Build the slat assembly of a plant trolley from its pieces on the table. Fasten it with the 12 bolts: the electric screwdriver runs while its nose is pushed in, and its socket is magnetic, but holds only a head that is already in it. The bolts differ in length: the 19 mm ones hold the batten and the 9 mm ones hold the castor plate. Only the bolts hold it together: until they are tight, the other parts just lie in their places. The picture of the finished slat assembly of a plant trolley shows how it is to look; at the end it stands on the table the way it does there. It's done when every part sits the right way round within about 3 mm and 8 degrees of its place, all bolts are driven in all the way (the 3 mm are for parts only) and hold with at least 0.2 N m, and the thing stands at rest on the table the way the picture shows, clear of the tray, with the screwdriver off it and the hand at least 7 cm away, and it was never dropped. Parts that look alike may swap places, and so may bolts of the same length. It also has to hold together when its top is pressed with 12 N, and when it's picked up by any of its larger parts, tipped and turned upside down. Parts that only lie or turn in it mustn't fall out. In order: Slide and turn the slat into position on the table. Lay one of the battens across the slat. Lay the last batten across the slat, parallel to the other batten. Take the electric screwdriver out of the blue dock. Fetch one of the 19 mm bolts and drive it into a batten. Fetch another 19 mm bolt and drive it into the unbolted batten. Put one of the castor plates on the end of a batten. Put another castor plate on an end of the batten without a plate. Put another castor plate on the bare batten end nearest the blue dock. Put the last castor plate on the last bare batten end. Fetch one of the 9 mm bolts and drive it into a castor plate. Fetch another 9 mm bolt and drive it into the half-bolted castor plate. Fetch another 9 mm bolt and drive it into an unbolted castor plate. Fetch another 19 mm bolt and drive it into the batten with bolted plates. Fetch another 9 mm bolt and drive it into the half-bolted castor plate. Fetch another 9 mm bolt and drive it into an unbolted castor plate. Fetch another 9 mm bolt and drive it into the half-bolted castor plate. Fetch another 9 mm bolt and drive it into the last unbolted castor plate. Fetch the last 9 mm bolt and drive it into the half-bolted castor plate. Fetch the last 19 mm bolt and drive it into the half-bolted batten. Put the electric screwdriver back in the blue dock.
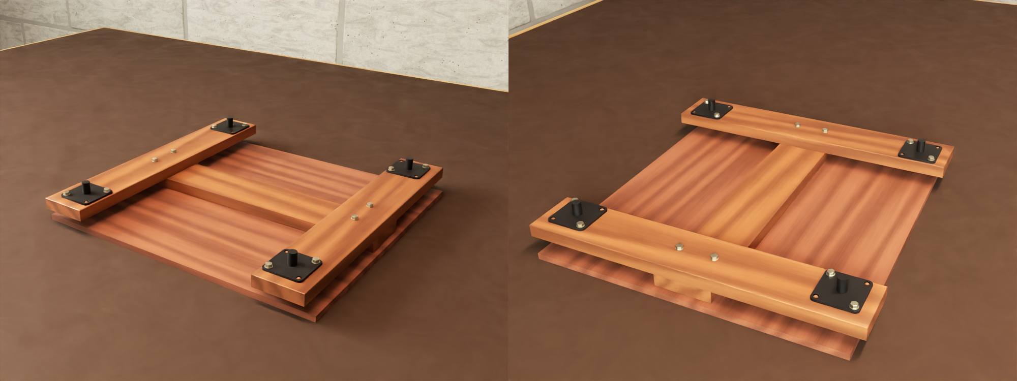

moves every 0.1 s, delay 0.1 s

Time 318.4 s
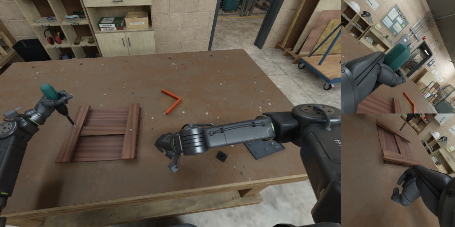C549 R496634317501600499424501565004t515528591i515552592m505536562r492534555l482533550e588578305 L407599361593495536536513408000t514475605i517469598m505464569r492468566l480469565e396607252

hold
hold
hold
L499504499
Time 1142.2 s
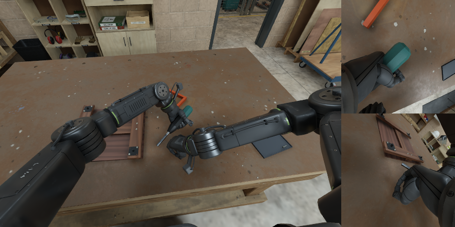C549 R505640318500600499424501565000t515534590i516545591m506537556r491535550l482534545e593565305 L523631347575532443505410456000t511462597i518477595m506467565r492468564l481469562e445584300

R483488496
R472481497
R464478499500500499500 Lt509483493i505520480
R457480506
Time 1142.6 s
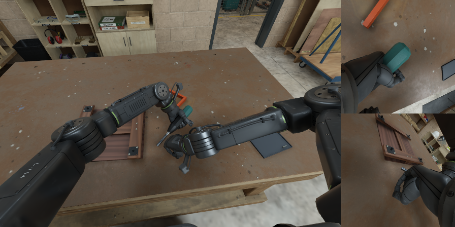C549 R501637317500600499424501565000t515534590i516545591m506537556r491535550l482534545e589564307 L523632347575532443505410456000t511462596i518476595m506467565r492468564l481469562e445584300

R454485512
R453491519e455494517 Li504519481
R455495523 Lt509482493i504519482
R462498521
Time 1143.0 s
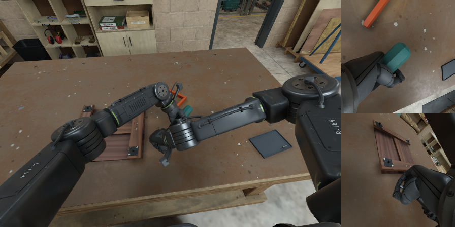C549 R488632321501600499424502565000t515534590i516545591m506537556r491535550l482534545e577562313 L523632347575532443505410456000t511463597i518477595m506467565r492468564l481469562e445584300

R470499517
R481499510 Li505520480
R491499505 Lt510482492
hold
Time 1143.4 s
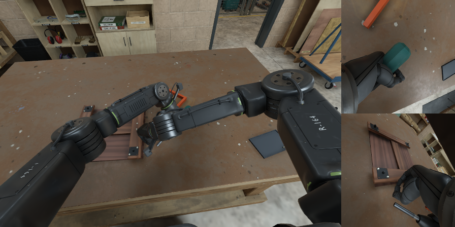C549 R478632327501600498424502565000t515534590i516545591m506537556r491535550l482534545e567562316 L523632346575532443505410456000t511463597i518477595m506467565r492468564l481469562e446584300

hold
Li504519482
hold
hold
Li505520480
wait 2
Li504519481
Li504519482
R502502497
R507506493
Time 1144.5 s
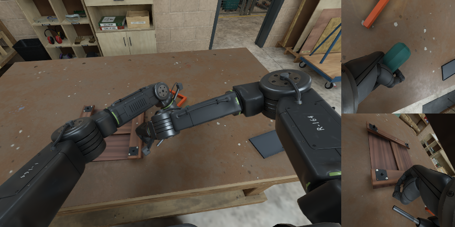C549 R477632327501600499424501565000t515534590i516545591m506537556r491535550l482534545e566562316 L523632346575532443505410456000t511463597i518477595m506467565r492468564l481469562e445584300

R514512489 Li505520480
R519518486
R520518488
R518514493e515507495 Li504519481
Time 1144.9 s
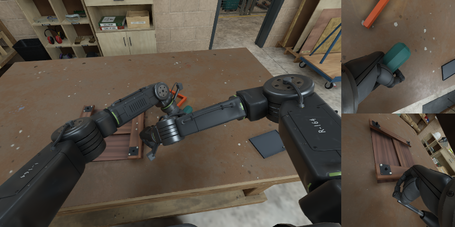C549 R481636325501600499424501565000t515534590i516545591m506537556r491535550l482534545e569565315 L523632346575532443505410456000t511463597i518477595m506467565r492468564l481469562e445584300

R513508497
hold
hold
R501498499 Li504518482
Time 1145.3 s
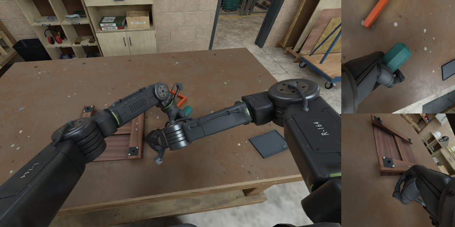C549 R485639324501600499424501565000t515534590i516545591m506537556r491535550l482534545e573567314 L523632346575532443505410456000t511463597i518477594m506467565r492468564l481469562e445584300

R500498499
hold
Li504518483
Rt500504498i501497498m500500501
R501499500t500507496i501493496
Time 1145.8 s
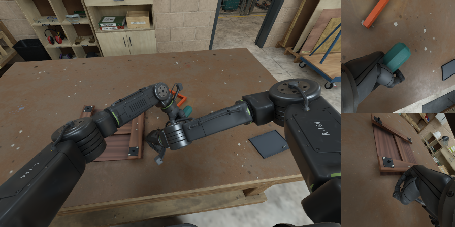C549 R486639324501600499424501565000t515534590i516545591m506537556r491535550l482534545e573566314 L523632346575532443505410456000t511463597i518477594m506467565r492468564l481469562e445584300

R502498501t501510494i502490494m500501499r500501499l500501499 Li504519481
R502498502m500500498r500501498
R502498502501500500500t501511494l500501498
R502498502503500498500m500500498r500501498
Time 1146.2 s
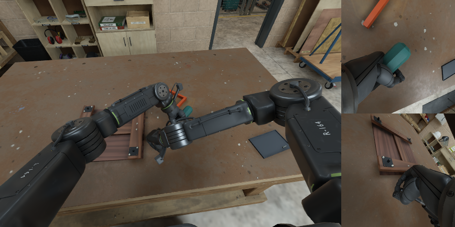C549 R486639324501600499424501565000t515534590i516545591m506537555r491535549l482534545e574566314 L523632346575532443505410456000t511463597i518477594m506467565r492468564l481469562e445584300

R501498501505500496500 Li504518482
R501498502508500493500 Li504518483
R501498502510500492500m500501499
R502498503509500493500
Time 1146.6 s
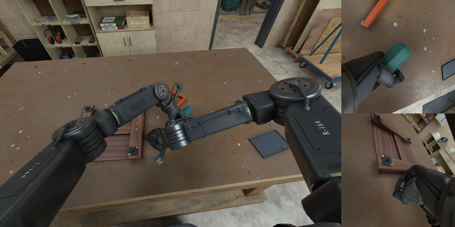C549 R487638325504600503424501565000t515534590i516545591m506537554r492536547l482535543e573566314 L523632347575532442505410456000t511463597i518477594m506467565r492468564l481469562e446584300

R502498503506500495500 Li504519481
R503498503t501511493
R504500503
R504500503501501499500 Lt510482492i504518482
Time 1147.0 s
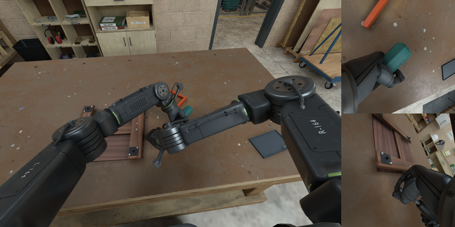C549 R487638326510599510424501565000t516534590i516545591m506538553r492536547l482535543e571565315 L523632347575532442505410456000t511463597i518477594m506467565r492468564l481469562e446584300

R504500503
Li504518483
hold
hold
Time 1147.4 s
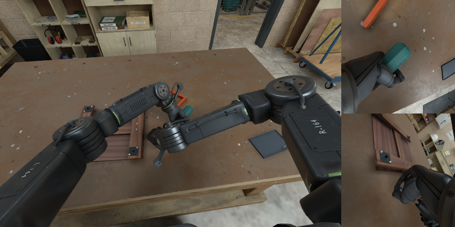C549 R488638327511599511424501565000t516535590i516545591m506538553r492536547l482535543e571565315 L523632347575532442505410456000t511463597i518477594m506467565r492468564l481469562e446584300

Li504519481
hold
hold
Li504518482
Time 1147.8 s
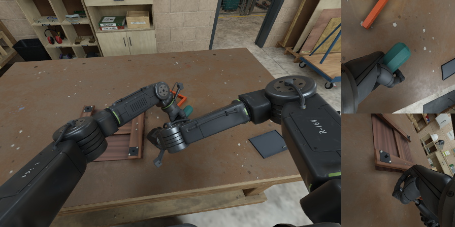C549 R488638327511599511424501565000t516535590i516545591m506538553r492536547l482535543e571565315 L523632347575533442505410456000t511463596i518477594m506467565r492468564l481469562e446584300

L498500498i504518483
hold
hold
Li504519481
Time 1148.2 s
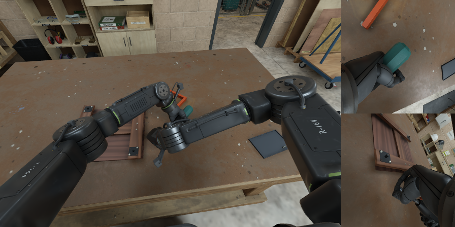C549 R488638327511599511424501565000t516535590i516545591m506538553r492536547l482535543e571565315 L523632347575533442505410456000t511463596i518477595m506467565r492468564l481469562e446584300

hold
hold
Li504518482
R500500500 Li504518483
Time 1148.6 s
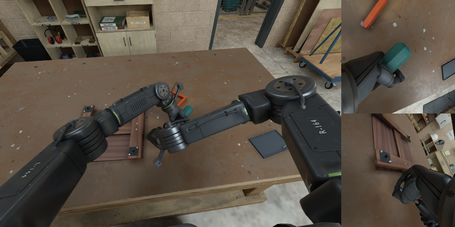C549 R488638327511599511424501565000t516535590i516545591m506538553r492536547l482535543e571565315 L523632347575533442505410456000t511463596i518477594m506467565r492468564l481469562e447584300

R498500498
R497500496498500502500t500505497i501495497 L498499498
R497500495493500507500t501500500i500499500e507500499 Li504519481
R497500495490500509500t500499500i500501500 Le498501501
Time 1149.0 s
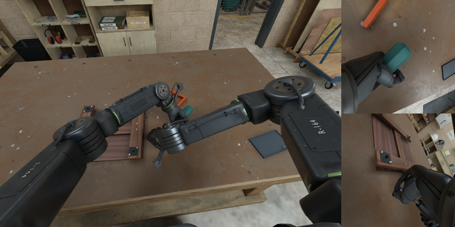C549 R487638326511599511424501565000t516535590i516545591m506538553r492536547l482535543e570566315 L523632347575533442505410456000t511463596i518477595m506467565r492468564l481469562e446584300

R496500494490500509500t500498500i500502500
R497493494493500506500t500498500i500503500 Li504518482
R499485496t500497500i500504500 Lt511482493
R510480499t500496500i499504500m500500501r500500501l500500501 Li504518483
